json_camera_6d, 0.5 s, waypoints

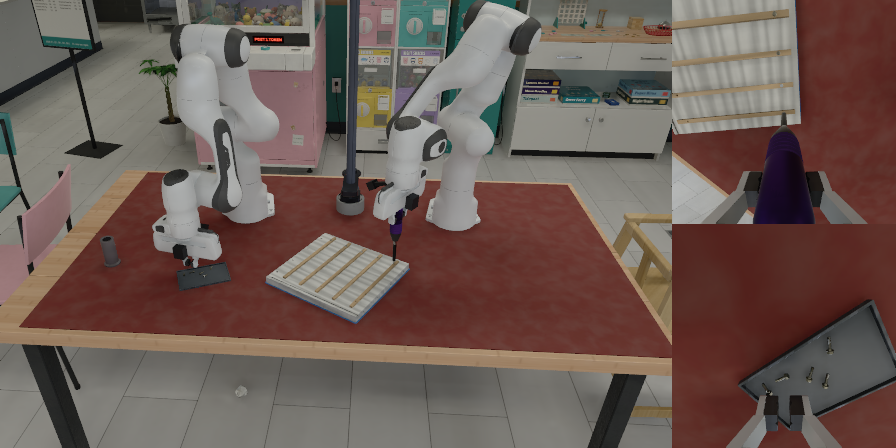R -429 113 1621, 1 86 51, 96 14 -25, 9. L 174 -23 1554, -3 84 54, 64 -40 66, 35. Camera 973, 0 -86 -51
{"right": {"position": [-0.429, 0.113, 1.621], "rotation": [0.290, -0.493, 0.820, 0.957, 0.145, -0.251], "gripper": 0.009}, "left": {"position": [0.174, -0.023, 1.554], "rotation": [-0.767, -0.366, 0.527, 0.641, -0.399, 0.656], "gripper": 0.035}}

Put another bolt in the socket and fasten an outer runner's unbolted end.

{"right": {"position": [-0.421, 0.108, 1.619], "rotation": [-0.366, -0.480, 0.797, 0.931, -0.190, 0.313], "gripper": 0.010}, "left": {"position": [0.175, -0.022, 1.555], "rotation": [-0.767, -0.365, 0.528, 0.641, -0.400, 0.655], "gripper": 0.026}}
